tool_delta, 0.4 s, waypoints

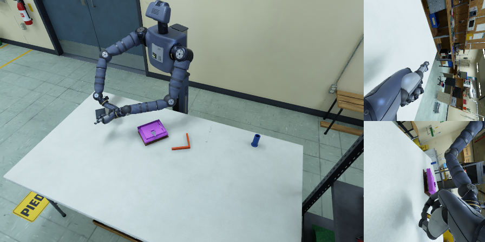R -511 1236 1237, 14 80 -58, 98 -20 -4, 0, tips 18 39 106, 19 51 107, 7 45 63, -10 43 56, -22 42 51. L -603 1094 1135, -94 -18 29, 33 -67 66, 0, tips 65 -95 80, 22 -32 65, 5 -29 62, -11 -28 61, -28 -38 71. Base. Camera 2042, 0 71 70, 100 0 0

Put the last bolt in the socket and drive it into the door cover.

R498498496500500500500t499505497i500496498m500500501r500500500l501499500 L500501500501500499500t498499500i500497497m501496496r500498497l500500497 B500500500
